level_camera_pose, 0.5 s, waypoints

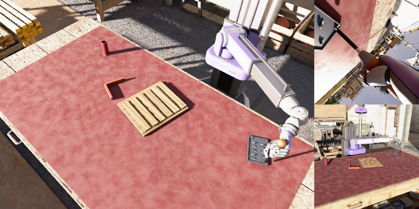R 450 935 498, -97 13 -19, 22 29 -93, 0, tips 36 65 101, 19 32 73, 5 29 74, -8 26 69, -20 27 70. Base. Camera 1092, 0 77 63, 100 0 0
R613734375403513481522529407000t500500500i500500500m500500500r500500500l500500500 B500500500

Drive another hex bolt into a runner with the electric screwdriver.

R603739379409542499510520402000t498506497i501500486m500500499r500503482l502500481
